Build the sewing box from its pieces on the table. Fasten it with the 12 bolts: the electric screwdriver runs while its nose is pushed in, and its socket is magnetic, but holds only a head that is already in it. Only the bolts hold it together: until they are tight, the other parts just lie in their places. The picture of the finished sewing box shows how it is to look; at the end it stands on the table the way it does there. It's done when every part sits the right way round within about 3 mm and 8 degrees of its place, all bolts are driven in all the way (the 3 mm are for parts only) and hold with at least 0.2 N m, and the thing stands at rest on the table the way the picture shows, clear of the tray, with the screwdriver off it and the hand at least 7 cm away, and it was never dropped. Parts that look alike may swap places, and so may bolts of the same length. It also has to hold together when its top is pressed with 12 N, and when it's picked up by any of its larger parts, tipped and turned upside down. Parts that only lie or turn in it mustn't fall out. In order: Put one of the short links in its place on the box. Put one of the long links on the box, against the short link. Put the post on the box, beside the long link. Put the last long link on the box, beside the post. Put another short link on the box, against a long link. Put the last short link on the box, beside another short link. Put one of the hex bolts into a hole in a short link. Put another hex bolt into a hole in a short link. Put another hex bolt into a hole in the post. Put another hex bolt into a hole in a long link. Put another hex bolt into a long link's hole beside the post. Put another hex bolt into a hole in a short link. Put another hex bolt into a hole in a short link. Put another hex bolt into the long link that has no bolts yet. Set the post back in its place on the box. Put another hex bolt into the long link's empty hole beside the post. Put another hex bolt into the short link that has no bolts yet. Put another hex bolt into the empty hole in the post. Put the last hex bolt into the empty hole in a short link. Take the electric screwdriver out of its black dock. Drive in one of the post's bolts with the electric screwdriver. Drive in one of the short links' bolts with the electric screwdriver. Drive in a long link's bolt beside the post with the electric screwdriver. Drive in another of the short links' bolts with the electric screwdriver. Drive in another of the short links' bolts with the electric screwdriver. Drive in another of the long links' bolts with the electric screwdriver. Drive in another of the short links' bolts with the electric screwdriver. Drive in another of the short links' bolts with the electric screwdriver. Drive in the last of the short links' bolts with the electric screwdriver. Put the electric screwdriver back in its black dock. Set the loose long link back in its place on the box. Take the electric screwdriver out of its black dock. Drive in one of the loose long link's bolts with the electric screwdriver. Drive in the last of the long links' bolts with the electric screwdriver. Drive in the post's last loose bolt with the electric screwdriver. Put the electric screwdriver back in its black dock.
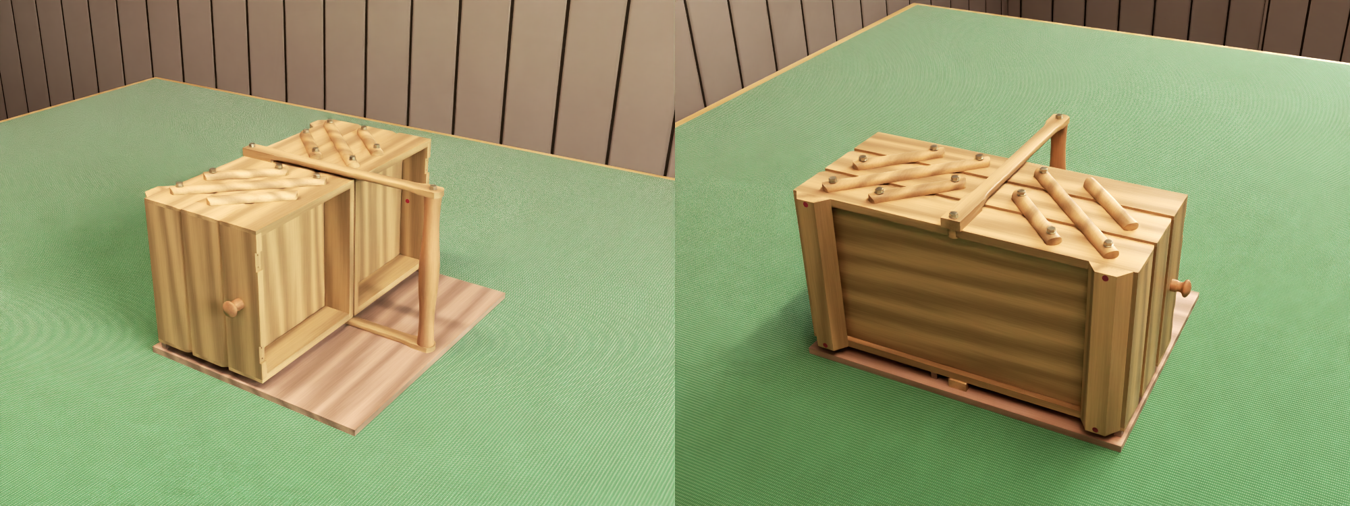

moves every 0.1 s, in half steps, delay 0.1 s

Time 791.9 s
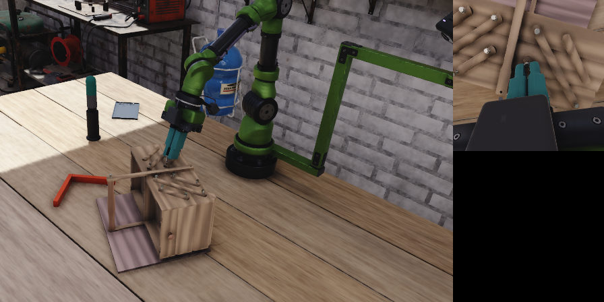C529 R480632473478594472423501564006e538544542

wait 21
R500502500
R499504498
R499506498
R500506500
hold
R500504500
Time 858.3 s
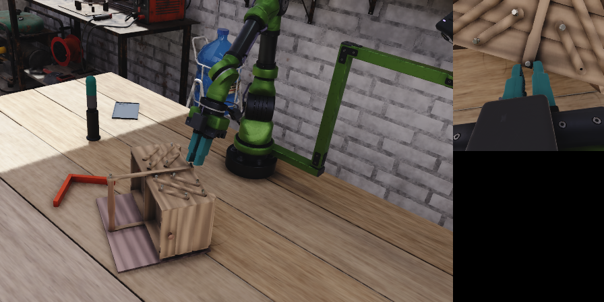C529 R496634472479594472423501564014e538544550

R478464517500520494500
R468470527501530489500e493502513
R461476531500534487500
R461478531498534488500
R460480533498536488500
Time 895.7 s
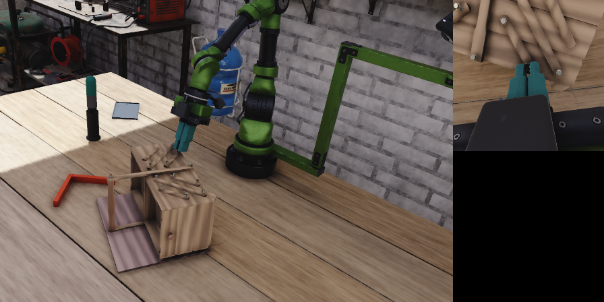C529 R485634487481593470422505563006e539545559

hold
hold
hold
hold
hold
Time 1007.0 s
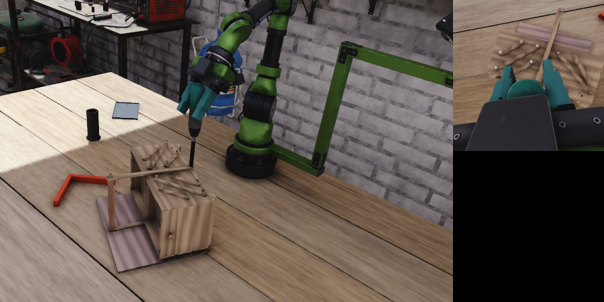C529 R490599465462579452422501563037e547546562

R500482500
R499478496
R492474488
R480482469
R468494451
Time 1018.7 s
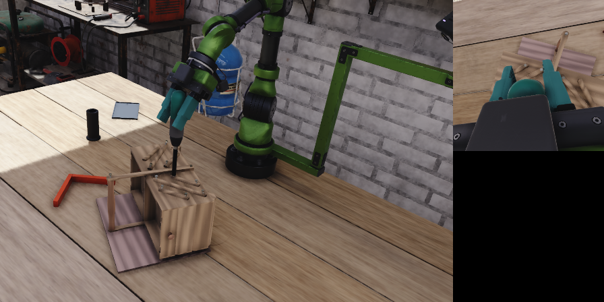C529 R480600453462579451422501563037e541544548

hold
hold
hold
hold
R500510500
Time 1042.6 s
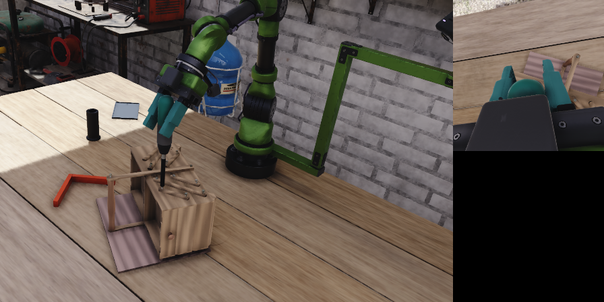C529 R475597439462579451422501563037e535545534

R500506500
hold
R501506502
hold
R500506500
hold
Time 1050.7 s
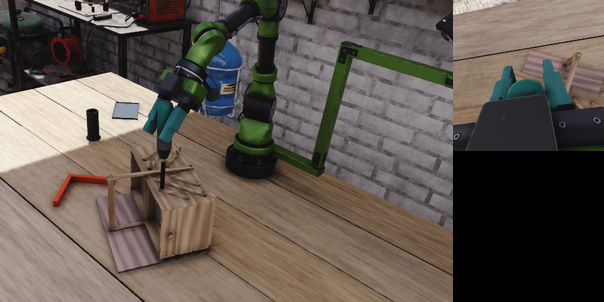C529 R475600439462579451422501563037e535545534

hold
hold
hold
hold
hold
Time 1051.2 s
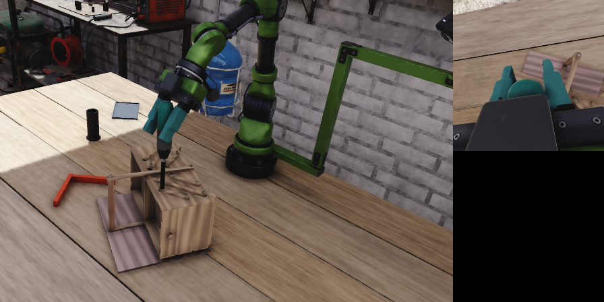C529 R475600439462579451422501563037e535545534

hold
hold
hold
hold
hold
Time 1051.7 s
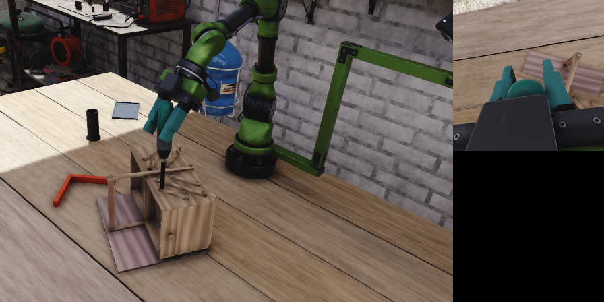C529 R475600439462579451422501563037e535545534

hold
hold
hold
hold
hold
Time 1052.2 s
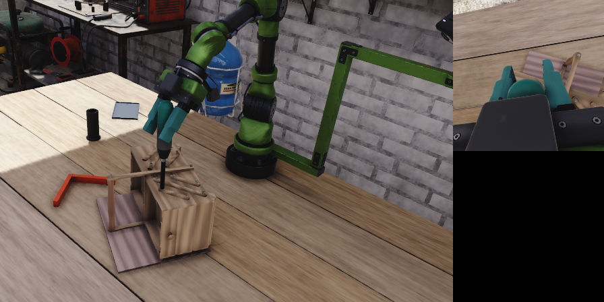C529 R475600439462579451422501563037e535545534

hold
hold
hold
hold
hold
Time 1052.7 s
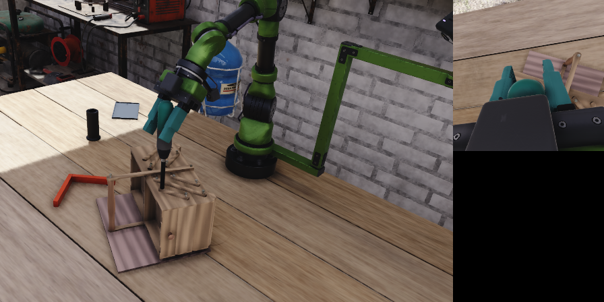C529 R475600439462579451422501563037e535545534

hold
hold
hold
hold
hold
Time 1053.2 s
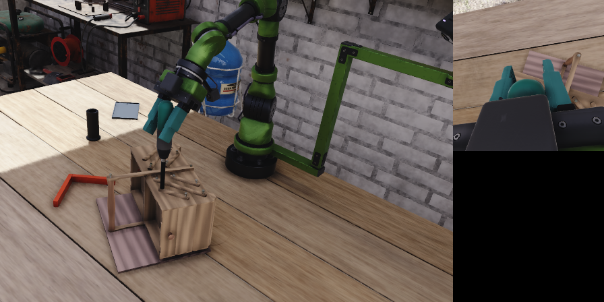C529 R475600439462579451422501563037e535545534

hold
hold
hold
hold
hold
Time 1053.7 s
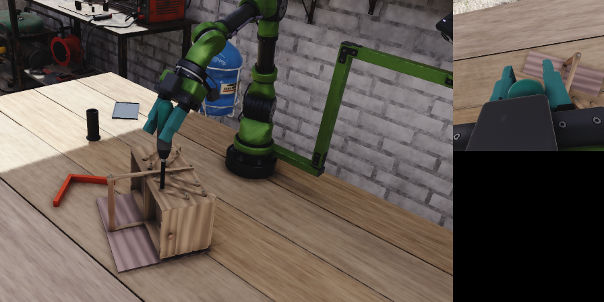C529 R475600439462579451422501563037e535545534

hold
hold
hold
hold
hold
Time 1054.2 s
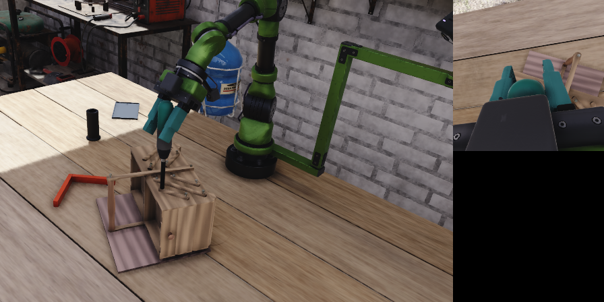C529 R475600439462579451422501563037e535545534

hold
hold
hold
hold
hold
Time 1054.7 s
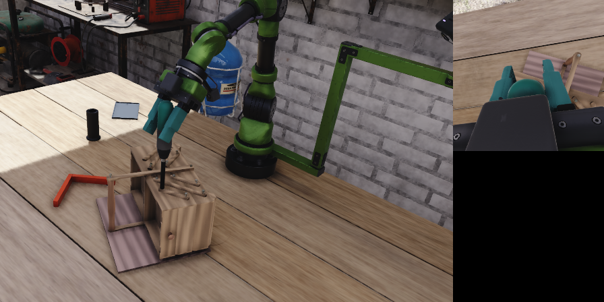C529 R475600439462579451422501563037e535545534

hold
hold
hold
hold
hold
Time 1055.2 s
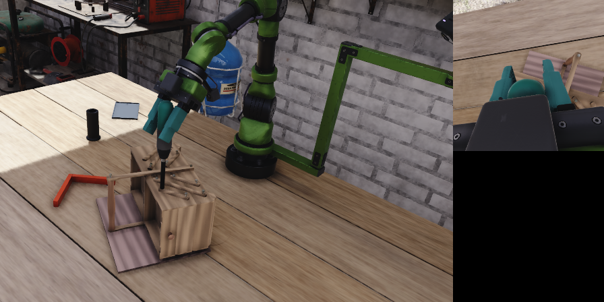C529 R475600439462579451422501563037e535545534

hold
hold
hold
hold
hold
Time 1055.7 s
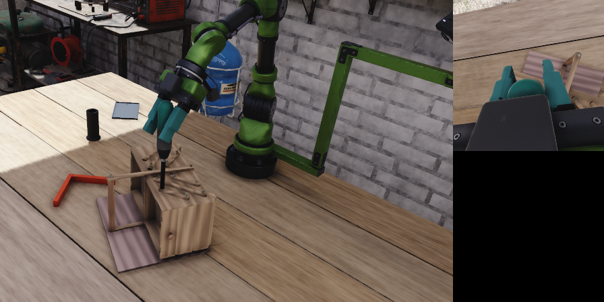C529 R475600439462579451422501563037e535545534

hold
hold
hold
hold
hold
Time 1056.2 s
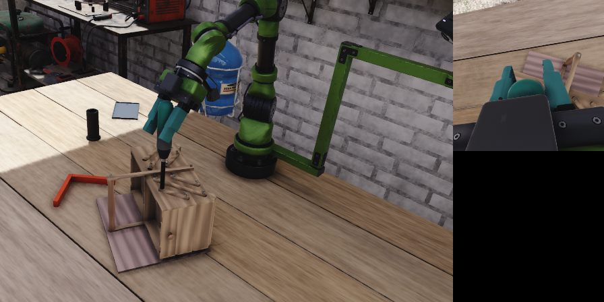C529 R475600439462579451422501563037e535545534

hold
hold
hold
hold
R500508500
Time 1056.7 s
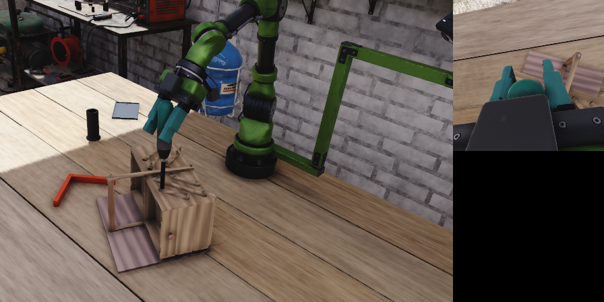C529 R475600439462579451422501563037e535545534

R499500498
R499494498
R500492500
R500492500
R500488500
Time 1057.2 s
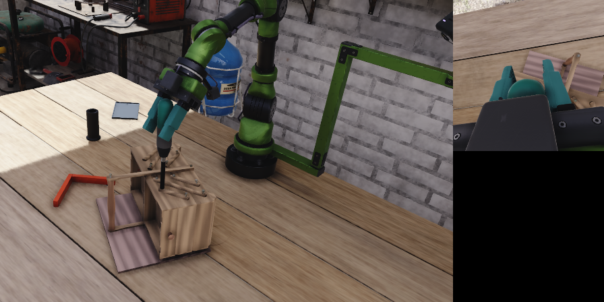C529 R475599439462579452422501563037e535545534

R502482499
R504472499
R511472496
R532480490
R552492484
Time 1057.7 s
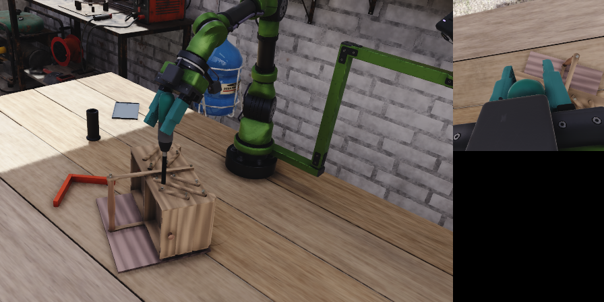C529 R476595439462579452422501563037e535545535

R555500481
R549502483
R534506487
R517508495
R506506498
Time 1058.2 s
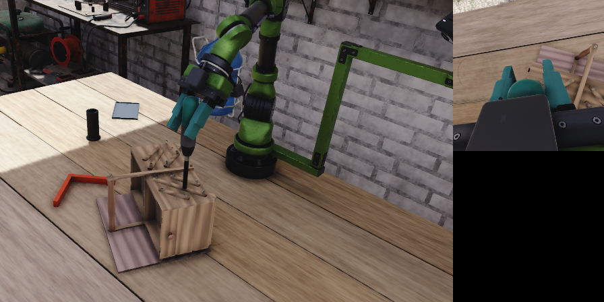C529 R488595435462579452422501563037e537545535

hold
hold
hold
hold
hold
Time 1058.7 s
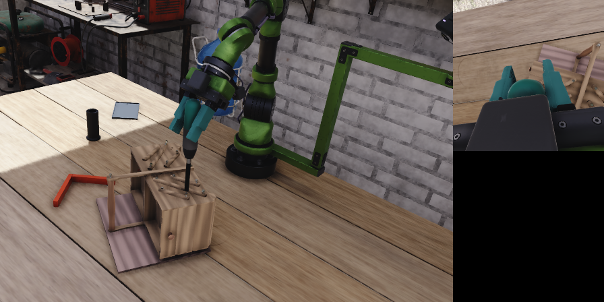C529 R489596434462579452422501563037e537545535

hold
hold
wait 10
R500502500
R499504498
R499504498
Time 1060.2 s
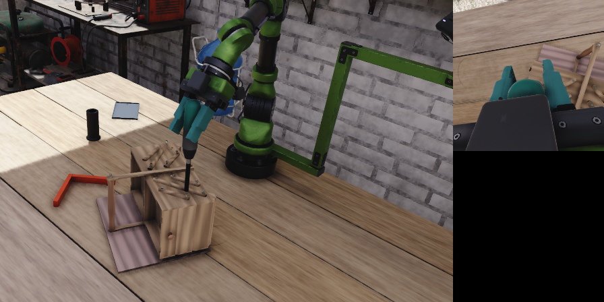C529 R489596434462579451422501563037e537545535

R500502500
R500502500
R502502499
R502502499
R502502499
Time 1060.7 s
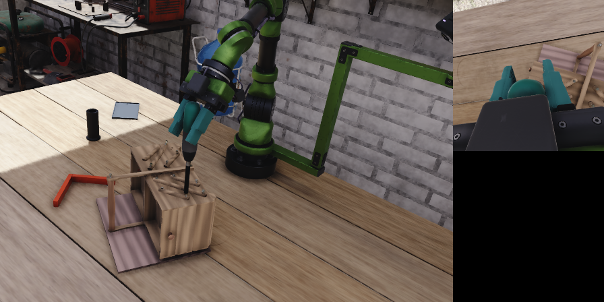C529 R489597434462579451422501563037e537545535

R500502500
hold
R500504500
hold
R502508499
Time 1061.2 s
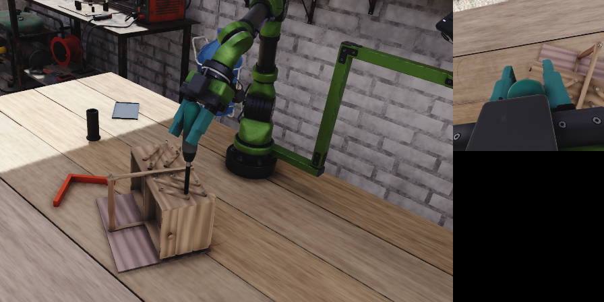C529 R489597434462579451422501563037e537545534

hold
R502510499
hold
R501510502
R501510502
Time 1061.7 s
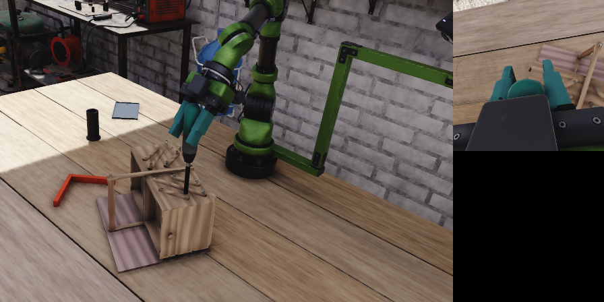C529 R489598434462579451422501563037e537545534

R502512499
R501512497
R501512497
hold
hold
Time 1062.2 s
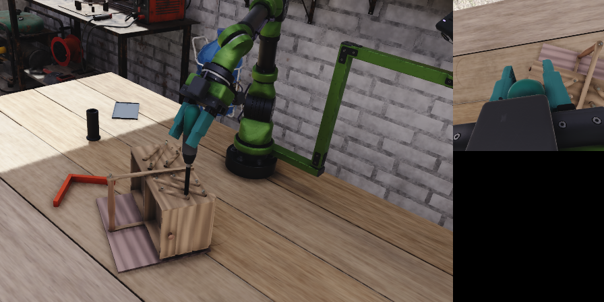C529 R489599434462579452422501563037e537545534

hold
hold
hold
hold
hold
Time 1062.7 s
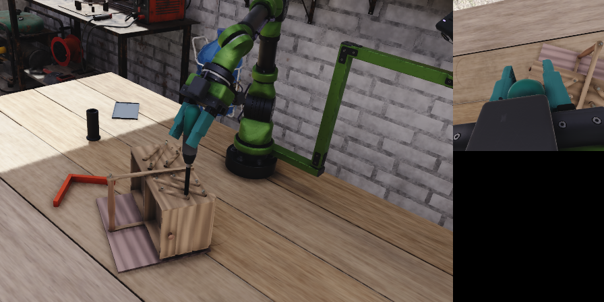C529 R489599434462579452422501563037e537545534

hold
hold
R500510500
hold
R500512500
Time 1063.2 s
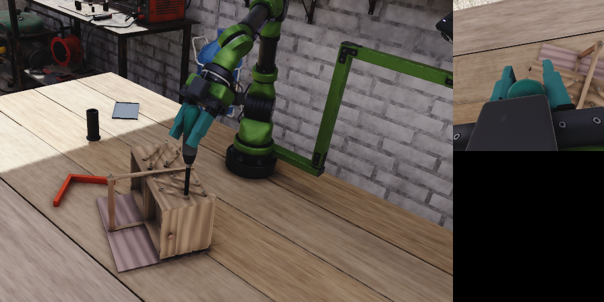C529 R489599434462579452422501563037e537545534

hold
hold
hold
hold
hold
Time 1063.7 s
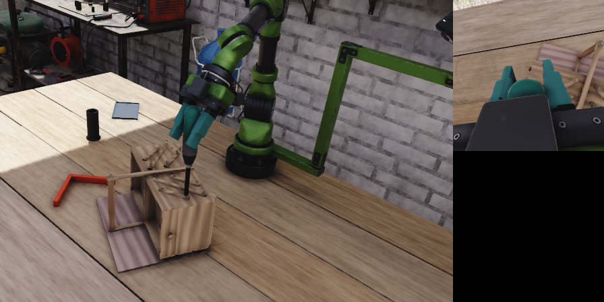C529 R489599434462579451422501563037e537545534

hold
hold
R500510500
hold
hold
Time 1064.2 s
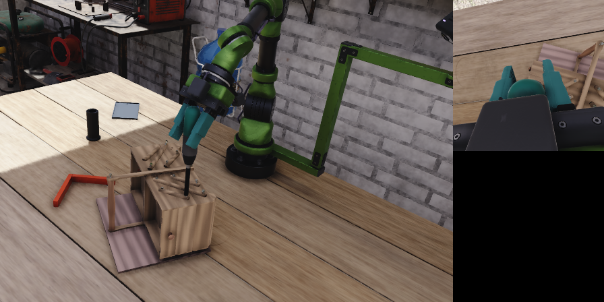C529 R489599434462579451422501563037e537545534

R500510500
hold
R502510499
hold
R500510500
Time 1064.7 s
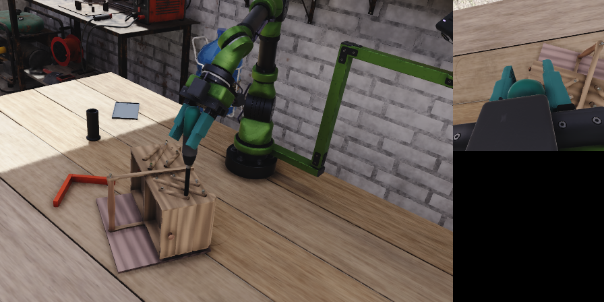C529 R489600434462579451422501563037e537545534

hold
R500510500
hold
hold
R500510500
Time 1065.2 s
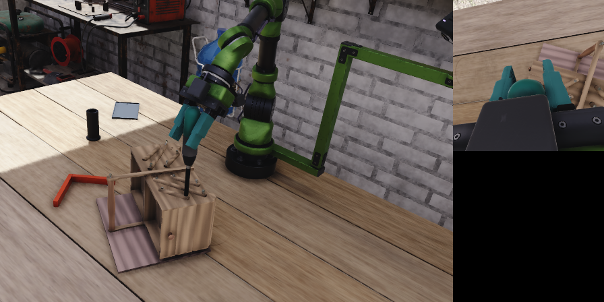C529 R489600434462579451422501563037e537545535

hold
hold
R500510500
hold
hold
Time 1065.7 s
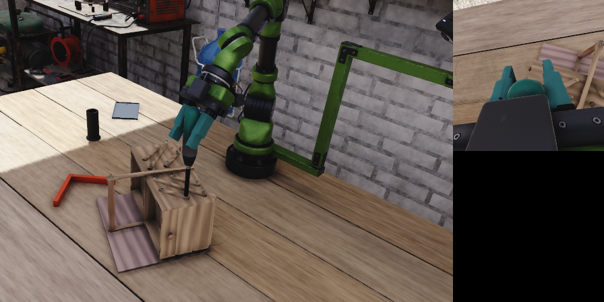C529 R489600434462579451422501563037e537545535

R500510500
hold
hold
R499510498
hold
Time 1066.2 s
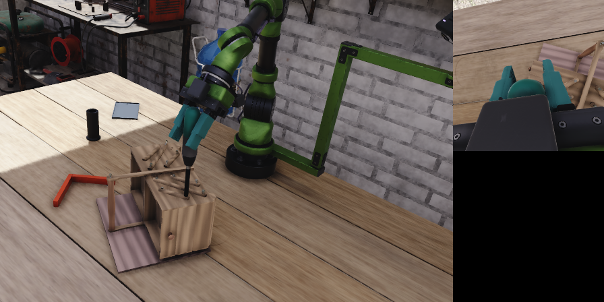C529 R489600434462579451422501563037e537545535

R500510500
R500510500
hold
hold
hold
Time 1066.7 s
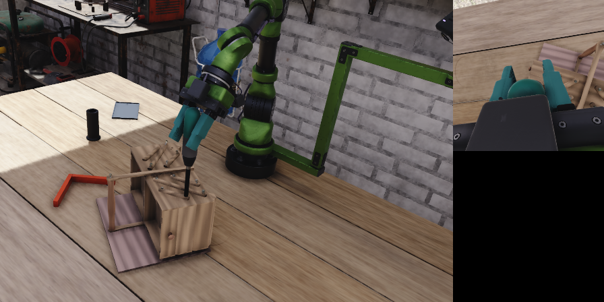C529 R489600434462579451422501562037e537545534

hold
hold
hold
hold
hold
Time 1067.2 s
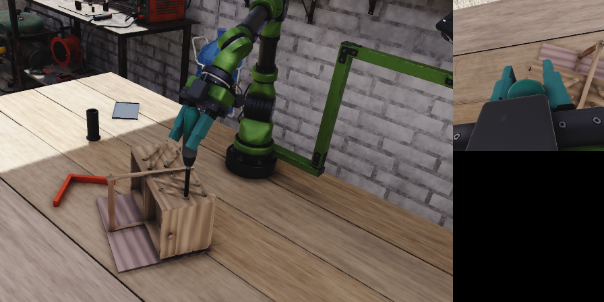C529 R489600434462579451422501563037e537545534

hold
hold
hold
hold
hold
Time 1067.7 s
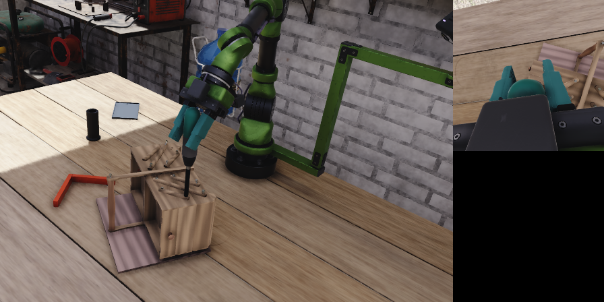C529 R489600434462579451422501563037e537545534

hold
hold
hold
hold
hold
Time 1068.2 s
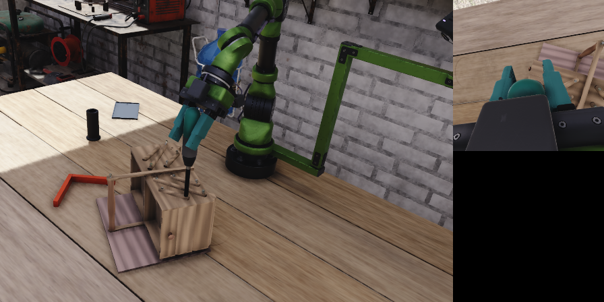C529 R489600434462579451422501563037e537545534

hold
hold
hold
hold
hold
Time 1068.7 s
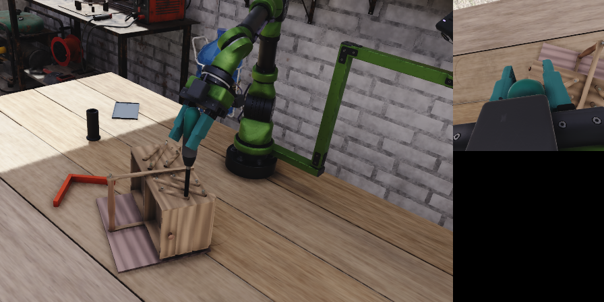C529 R489600434462579451422501563037e537545534

hold
hold
hold
hold
hold
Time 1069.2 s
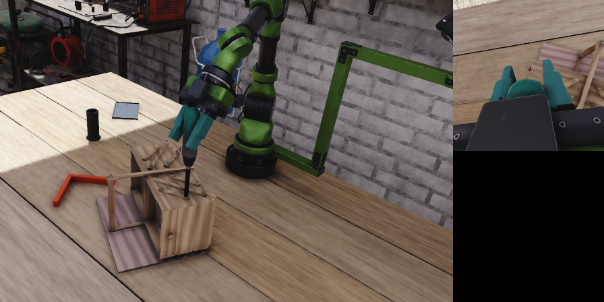C529 R489600434462579452422501563037e537545534

hold
hold
R500506500
R500498500
R502492499
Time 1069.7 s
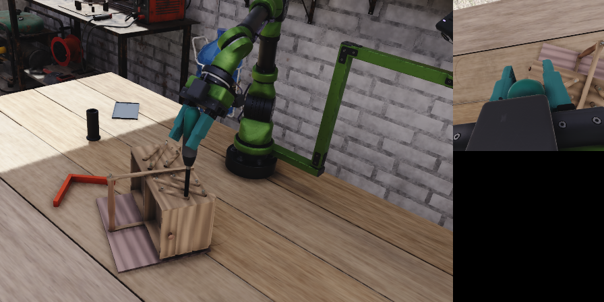C529 R489600434462579451422501563037e537545534

R500492500
R500488500
R500484500
R505476503
R513474507
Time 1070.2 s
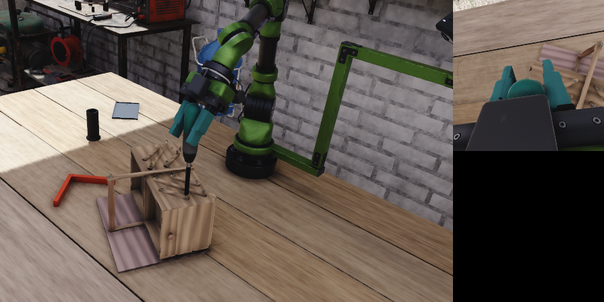C529 R489597434462579452422501563037e537545535

R526476511
R543488518
R544500520
R529508514
R514512506
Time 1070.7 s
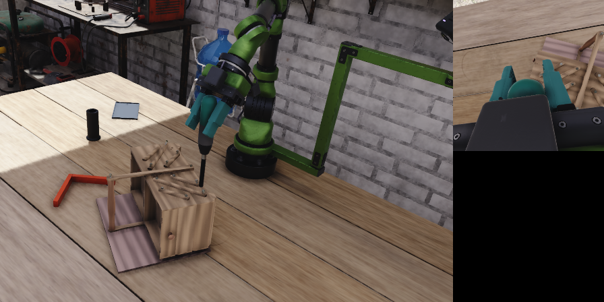C529 R498594438462579451422501563037e539544540

hold
hold
hold
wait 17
R500502500
R500504500
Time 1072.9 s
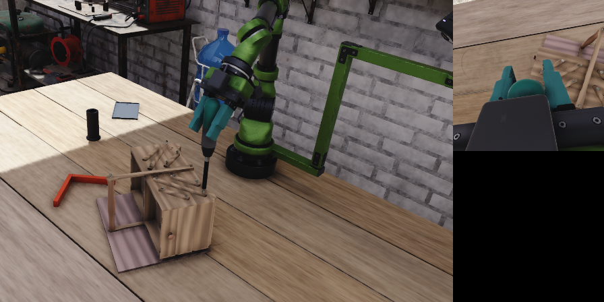C529 R499596438462579451422501563037e539544541

R500504500
R498504501
hold
R501502502
hold
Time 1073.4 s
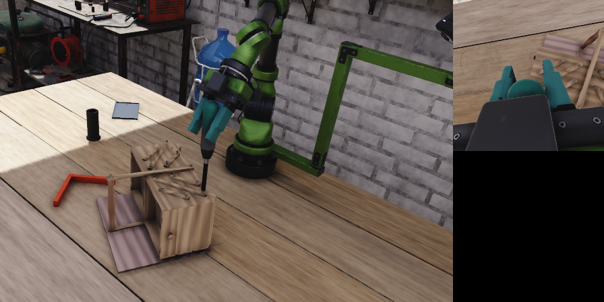C529 R498597438462579452422501563037e539544541

R503500501
R501500502
hold
R503502503
hold
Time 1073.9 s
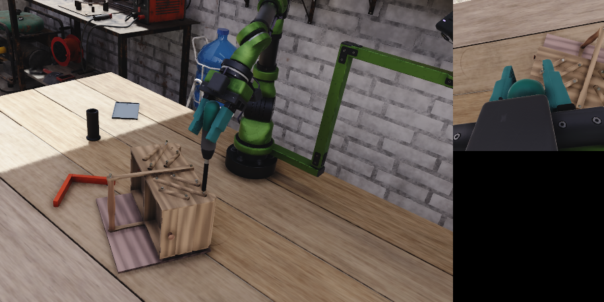C529 R499597438462579451422501563037e539544541

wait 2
R500500500
R499502498
R499504498
R500506500
R500508500
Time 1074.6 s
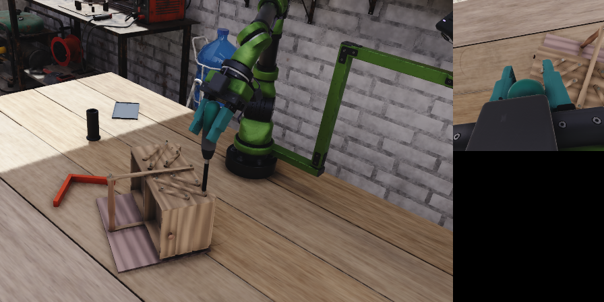C529 R499597438462579452422501563037e539544541

R500508500
R500508500
R500508500
R500510500
hold
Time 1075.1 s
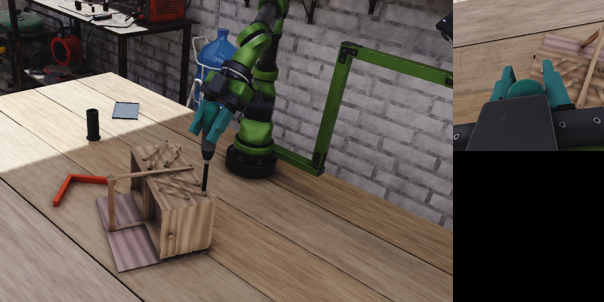C529 R499598439462579451422501563037e539544541

R500508500
hold
R500510500
hold
hold
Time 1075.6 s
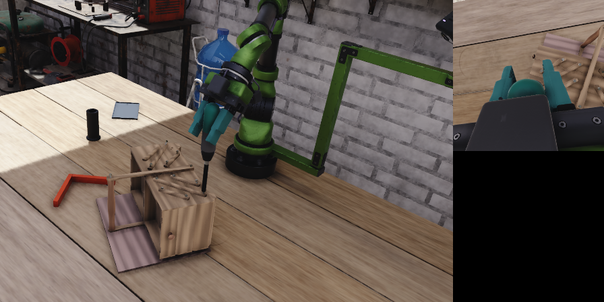C529 R499599439462579451422501563037e539544541

hold
hold
R500508500
hold
hold
